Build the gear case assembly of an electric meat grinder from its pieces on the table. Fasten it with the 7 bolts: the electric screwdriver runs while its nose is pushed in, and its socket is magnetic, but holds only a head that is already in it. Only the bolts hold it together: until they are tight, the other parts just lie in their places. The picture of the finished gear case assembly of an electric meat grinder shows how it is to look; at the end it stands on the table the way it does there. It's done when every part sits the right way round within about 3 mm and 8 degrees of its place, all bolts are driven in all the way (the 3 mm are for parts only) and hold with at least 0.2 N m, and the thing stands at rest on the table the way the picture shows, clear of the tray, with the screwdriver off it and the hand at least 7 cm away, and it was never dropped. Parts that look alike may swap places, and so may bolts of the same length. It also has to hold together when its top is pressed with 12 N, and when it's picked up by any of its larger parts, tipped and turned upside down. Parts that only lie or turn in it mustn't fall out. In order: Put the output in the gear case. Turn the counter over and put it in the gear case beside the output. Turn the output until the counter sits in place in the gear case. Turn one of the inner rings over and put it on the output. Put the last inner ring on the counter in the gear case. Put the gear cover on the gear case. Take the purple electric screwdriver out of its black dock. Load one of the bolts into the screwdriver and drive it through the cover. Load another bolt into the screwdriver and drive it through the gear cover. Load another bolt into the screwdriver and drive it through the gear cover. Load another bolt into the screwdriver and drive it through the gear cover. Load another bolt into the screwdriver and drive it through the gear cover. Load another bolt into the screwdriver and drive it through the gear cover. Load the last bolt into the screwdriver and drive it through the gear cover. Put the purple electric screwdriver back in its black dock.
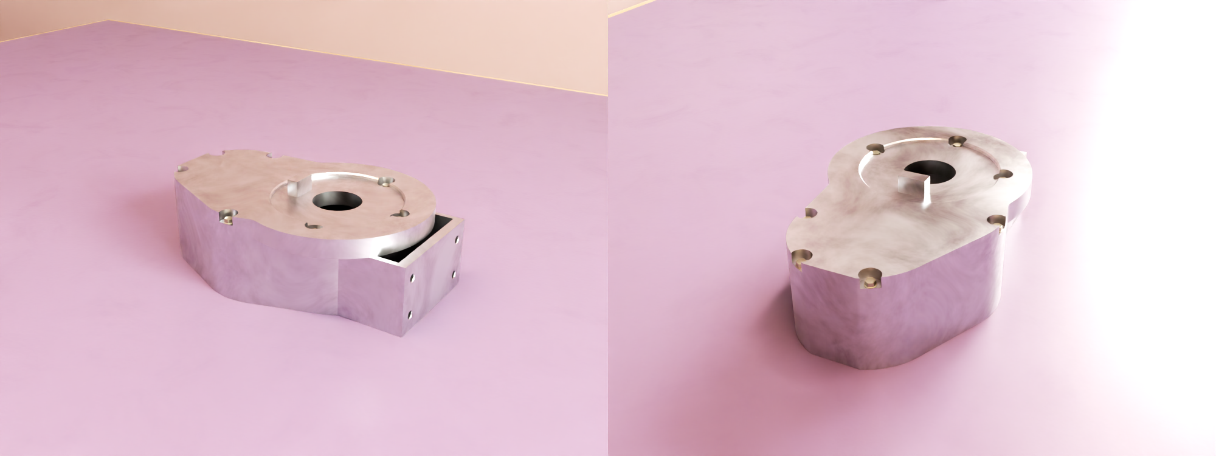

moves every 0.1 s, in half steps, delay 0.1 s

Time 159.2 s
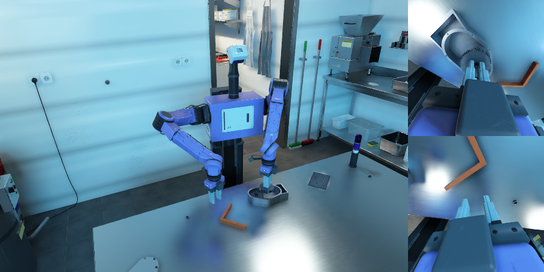C526 R503723528500600501426501433035e443631574 L570720545498600497444497418011e593605602

L500540500
L503528501
L501516502498504501500
L501506502500510500500
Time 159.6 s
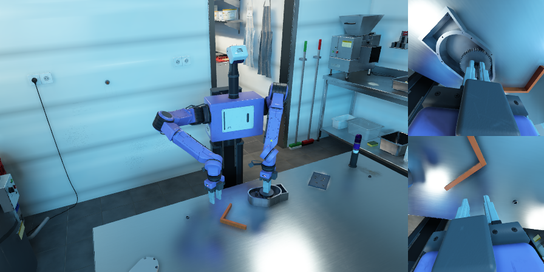C526 R503723528500600501426501433035e443631574 L570726545498600497443497418011e592609600

L498502501500518500500
L497498499500522500500
L496496499500524500500
L496496499500524500500
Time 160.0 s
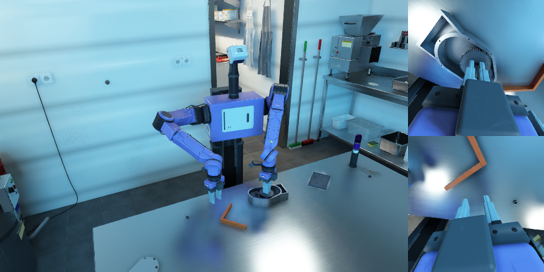C526 R503723528500600501426501433035e443631574 L570727545498600497434497425011e593610599

L498496501500524500500
L498496501500524500500
L498496501500520500500
hold
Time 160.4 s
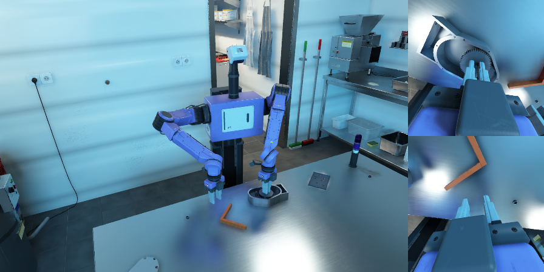C526 R503723528500600501426501433035e443631574 L570727545498600498424497435011e595610599

L498496501
hold
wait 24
L498498501501504502500
L498498501501506502500
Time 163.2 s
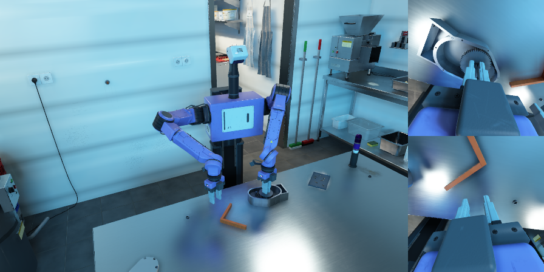C526 R503723528500600501426501433035e443631574 L569727545498600498422497437011e595610599

L498500501
L498502501
L501502502
L501500502500496500500
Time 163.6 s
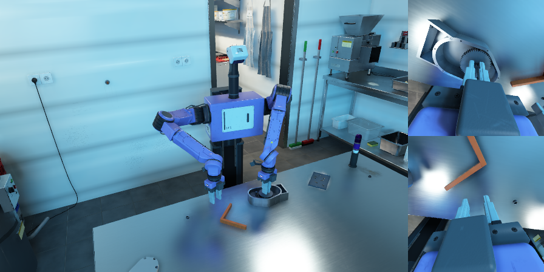C526 R503723528500600501426501433035e443631574 L569728545497600498421497439011e596611598

L501498502500494500500e504500499
hold
L501498502500502500500
L498498501500506500500
